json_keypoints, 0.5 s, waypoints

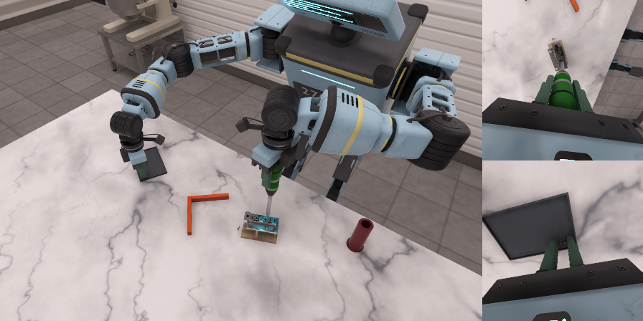R 604 -424 18, 0 0 -100, 48 87 0, 19. L 539 38 237, 0 -1 -100, -99 10 0, 35. Base. Camera 989 261 798, -58 -40 -71, -58 81 1
{"right": {"points": [604.0, -424.1, 138.5, 594.3, -441.1, 18.5, 613.3, -406.8, 18.5]}, "left": {"points": [539.4, 39.1, 356.5, 511.9, 41.2, 236.5, 566.7, 35.5, 236.5]}, "base": [0.0, 0.0, 0.000]}

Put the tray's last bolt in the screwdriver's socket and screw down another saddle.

{"right": {"points": [604.7, -424.6, 135.0, 595.1, -441.6, 15.0, 614.1, -407.3, 15.0]}, "left": {"points": [539.0, 39.1, 357.6, 528.9, 39.3, 237.7, 548.9, 37.3, 237.6]}}
